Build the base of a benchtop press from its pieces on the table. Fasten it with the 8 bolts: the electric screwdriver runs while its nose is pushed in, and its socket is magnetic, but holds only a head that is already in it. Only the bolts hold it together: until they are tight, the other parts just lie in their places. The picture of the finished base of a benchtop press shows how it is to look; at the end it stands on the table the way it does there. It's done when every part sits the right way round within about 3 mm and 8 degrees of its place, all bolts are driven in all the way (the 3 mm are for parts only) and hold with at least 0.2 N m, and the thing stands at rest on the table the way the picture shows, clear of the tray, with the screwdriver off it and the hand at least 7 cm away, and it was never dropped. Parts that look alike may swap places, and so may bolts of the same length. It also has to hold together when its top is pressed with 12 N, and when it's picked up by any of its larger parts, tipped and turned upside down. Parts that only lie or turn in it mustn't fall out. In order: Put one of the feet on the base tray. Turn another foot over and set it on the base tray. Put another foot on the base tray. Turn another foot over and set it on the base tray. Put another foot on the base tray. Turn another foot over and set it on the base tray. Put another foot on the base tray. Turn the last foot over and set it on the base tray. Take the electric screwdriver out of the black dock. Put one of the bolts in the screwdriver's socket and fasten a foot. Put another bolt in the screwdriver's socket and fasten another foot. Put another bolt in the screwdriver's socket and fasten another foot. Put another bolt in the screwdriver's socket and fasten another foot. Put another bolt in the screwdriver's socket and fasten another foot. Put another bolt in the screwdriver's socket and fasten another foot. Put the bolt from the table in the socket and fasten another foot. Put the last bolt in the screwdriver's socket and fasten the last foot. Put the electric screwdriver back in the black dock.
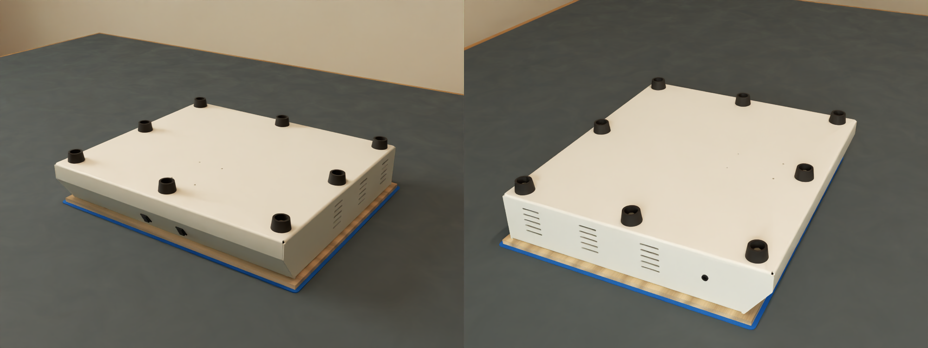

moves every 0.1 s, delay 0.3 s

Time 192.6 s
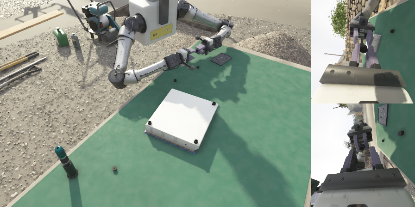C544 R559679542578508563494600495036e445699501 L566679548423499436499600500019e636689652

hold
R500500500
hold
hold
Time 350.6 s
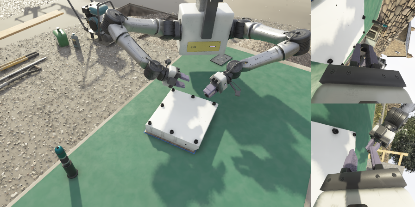C544 R539671459591542505542409506035e446617511 L562676441427546449464411471017e671629484

R493504503497483506500e504511489 L500506494506490494500
R493502502497483507500e504511489 L500505494506490494500
R492502502497483507500e505512489 L501507494506490494500
R492502502497483506500e506509489 L500506494506490495500
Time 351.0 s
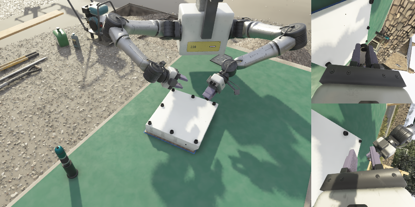C544 R536672460582551526547414520035e448620506 L562679438441557443462418458017e662621483

R492503502497483506500 L500506495507490495500
R492503501496483506500 L500505495507490495500
R492503501496483506500 L500505494507490496500
R491502501495483505500 L500506494507490496500
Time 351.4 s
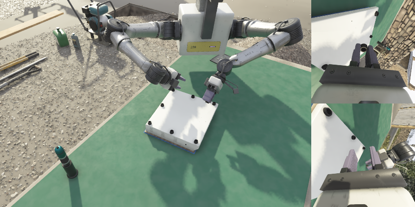C544 R532673461567561543548421537035e450625502 L562682435455567441463426445017e654616483

R491502501495482505500 L500506495507490496500
R491503500495483505500 L500506495508490496500
R492503500494483504500 L500505495508490497500
R491502500493483503500 L499505495508490497500
